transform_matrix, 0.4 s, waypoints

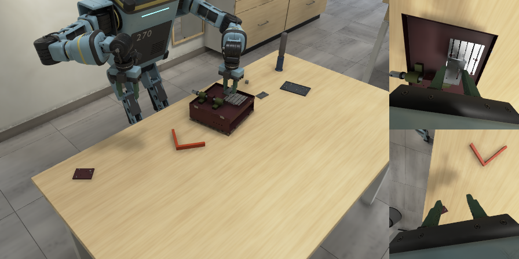R 444 -402 1046, 0 0 -100, 87 48 0, 58. L 570 81 912, 0 -1 -100, 99 13 -1, 38. Base. Camera 1434 -1020 1768, -55 55 -62, 71 71 0
right matrix: -0.485 0.875 -0.002 0.444 0.875 0.485 -0.001 -0.402 0.000 -0.002 -1.000 1.046; gripper: 0.058
left matrix: -0.130 0.991 -0.005 0.570 0.991 0.130 -0.005 0.081 -0.005 -0.005 -1.000 0.912; gripper: 0.038
base: 0.000 0.000 0.000

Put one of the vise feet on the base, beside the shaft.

right matrix: -0.485 0.875 -0.003 0.444 0.875 0.485 0.000 -0.402 0.002 -0.002 -1.000 1.046
left matrix: -0.170 0.985 -0.003 0.569 0.985 0.170 -0.007 0.081 -0.007 -0.005 -1.000 0.893; gripper: 0.028
